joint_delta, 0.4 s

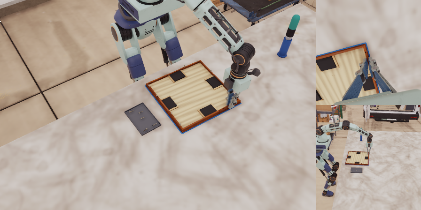R joints 18 67 34 66 -38 57 113, 659 -3 33, 0 0 -100, 100 -6 0, 5. Torso joints 355. Base. Camera 1214 -738 1099, -53 34 -78, 56 83 -1

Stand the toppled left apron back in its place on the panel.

R500500499503500497501495
